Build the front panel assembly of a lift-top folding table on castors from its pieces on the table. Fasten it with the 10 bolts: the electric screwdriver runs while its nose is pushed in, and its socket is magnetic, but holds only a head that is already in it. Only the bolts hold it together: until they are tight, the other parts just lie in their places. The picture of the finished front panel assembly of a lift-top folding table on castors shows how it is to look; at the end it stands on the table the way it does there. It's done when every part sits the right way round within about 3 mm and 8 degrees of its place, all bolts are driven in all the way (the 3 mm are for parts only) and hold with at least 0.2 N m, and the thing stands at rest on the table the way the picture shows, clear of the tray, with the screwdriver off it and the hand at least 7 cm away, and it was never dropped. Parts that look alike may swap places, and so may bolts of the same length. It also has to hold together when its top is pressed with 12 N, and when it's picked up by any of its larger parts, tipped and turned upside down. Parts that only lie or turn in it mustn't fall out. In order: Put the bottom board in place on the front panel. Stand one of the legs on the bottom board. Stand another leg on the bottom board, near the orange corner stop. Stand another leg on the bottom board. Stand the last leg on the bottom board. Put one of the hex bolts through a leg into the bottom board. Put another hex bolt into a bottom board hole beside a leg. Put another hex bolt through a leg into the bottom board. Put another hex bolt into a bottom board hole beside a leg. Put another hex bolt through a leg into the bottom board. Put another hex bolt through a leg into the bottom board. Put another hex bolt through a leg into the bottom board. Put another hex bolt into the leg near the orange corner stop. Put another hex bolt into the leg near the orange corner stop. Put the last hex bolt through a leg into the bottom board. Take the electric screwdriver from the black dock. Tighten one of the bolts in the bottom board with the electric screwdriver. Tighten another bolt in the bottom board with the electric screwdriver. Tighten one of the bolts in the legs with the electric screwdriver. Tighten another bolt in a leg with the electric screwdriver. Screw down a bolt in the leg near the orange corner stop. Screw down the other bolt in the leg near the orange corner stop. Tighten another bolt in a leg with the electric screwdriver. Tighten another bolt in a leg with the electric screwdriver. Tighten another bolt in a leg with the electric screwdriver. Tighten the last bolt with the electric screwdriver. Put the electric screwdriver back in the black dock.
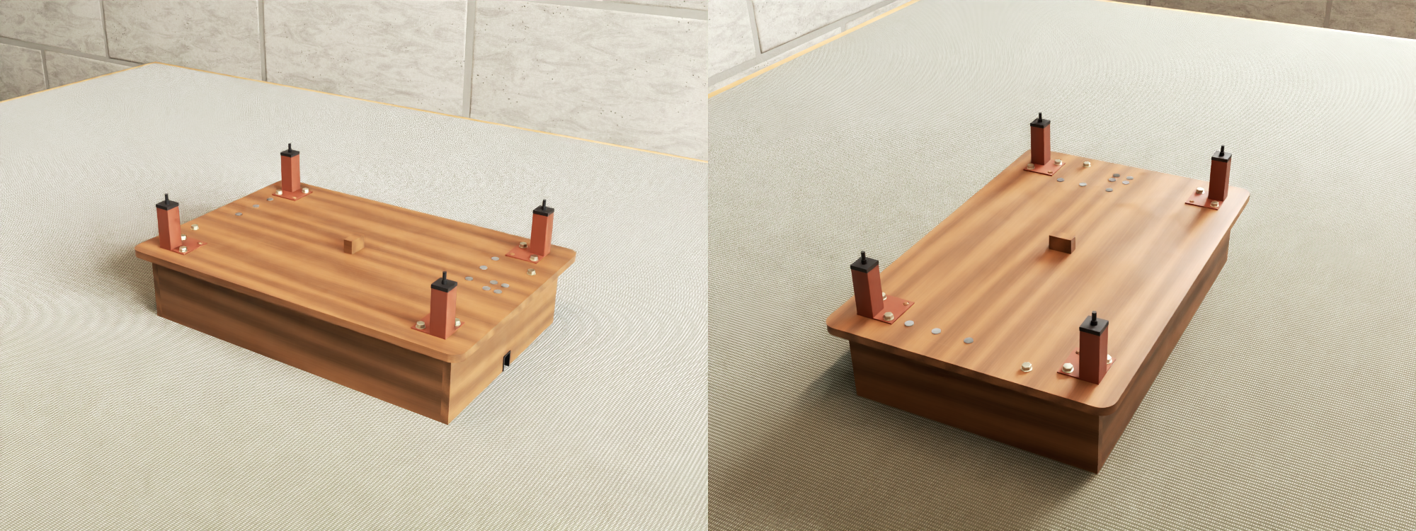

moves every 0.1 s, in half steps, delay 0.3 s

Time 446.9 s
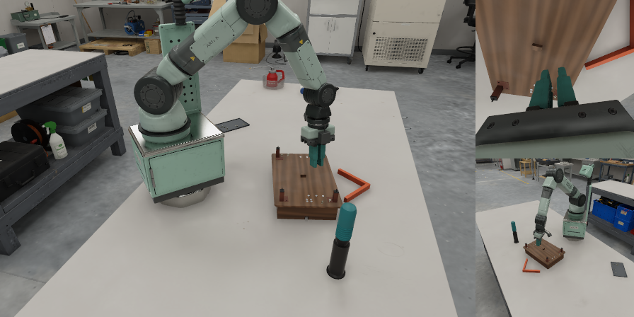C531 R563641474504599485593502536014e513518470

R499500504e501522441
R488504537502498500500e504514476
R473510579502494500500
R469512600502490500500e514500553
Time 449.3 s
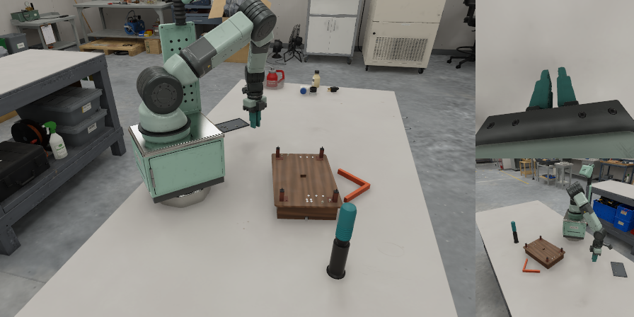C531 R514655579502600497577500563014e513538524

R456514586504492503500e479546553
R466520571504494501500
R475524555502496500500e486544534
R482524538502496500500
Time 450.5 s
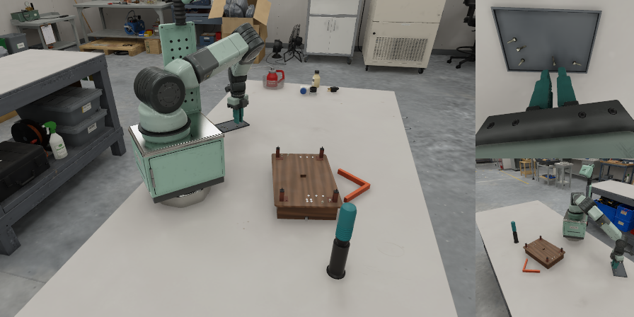C531 R498664608500600500571500570014e508558542

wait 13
Re509514493
Re518524489
R498504502e516526490
R490512509
R488520514
R485524516
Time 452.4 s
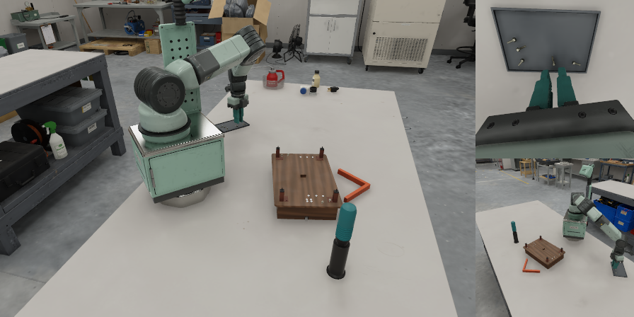C531 R498664608500600500571500570014e510562540

R488524510
R495520505
R497514504
R498508502
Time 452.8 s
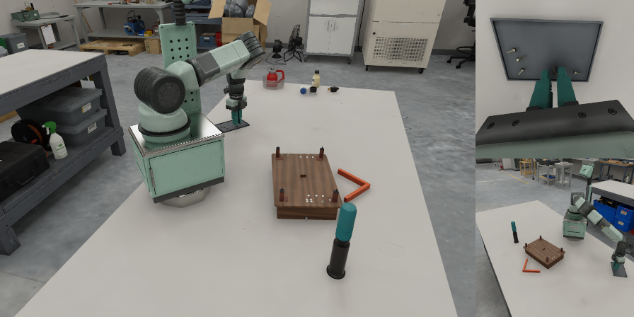C531 R495669610500600500571500570014e508566543

hold
hold
R500500500500500500486
hold
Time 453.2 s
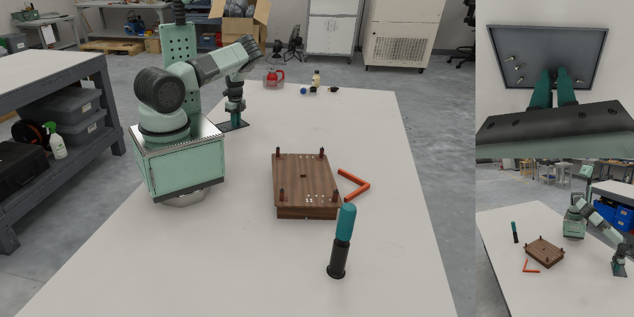C531 R495671611500600500571500570014e507567544

hold
hold
hold
hold
hold
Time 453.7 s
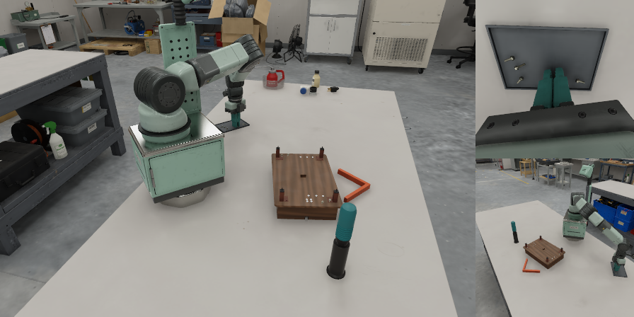C531 R495671611500600500571500570006e507567544

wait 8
R500492500
R500476498
R504462488500496500500
R513454468500488500500e526462466
R523462445500480500500
R533482422500472502500
R537498407498466502500e546472428
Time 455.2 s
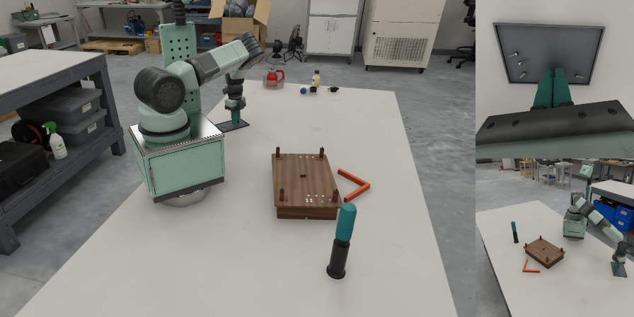C531 R496665609500600500570500572006e510561540

R538504405498466500500
R538504403500466500500
R538504401500464500500e538480419
R536504405498466500500
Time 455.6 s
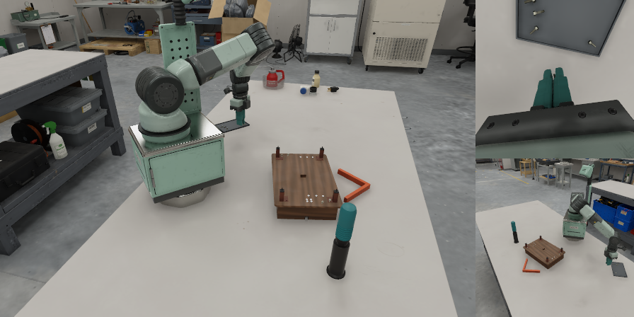C531 R502662594500600500555500584006e517556529

R537504409498468500500
R537502411500468502500
R531502420500472502500e517490430
R528506430500474500500
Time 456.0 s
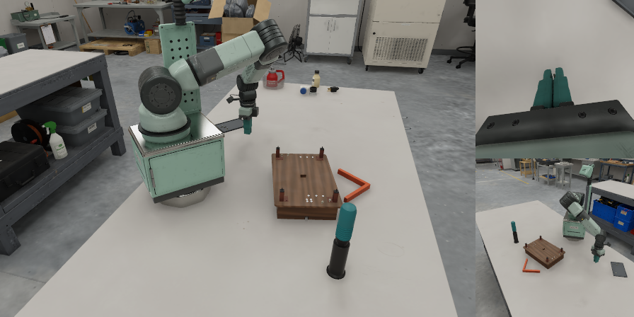C531 R511663570501600500527500596006e526549508

R522514441498478500500
R518522454498484500500
R510530473500492500500
R506532487500496500500
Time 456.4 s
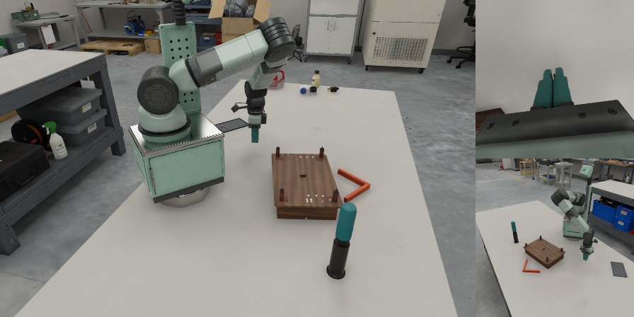C531 R518664553500600500506500600006e529548495

R503526494e506524499
R500518498
R500508500
hold
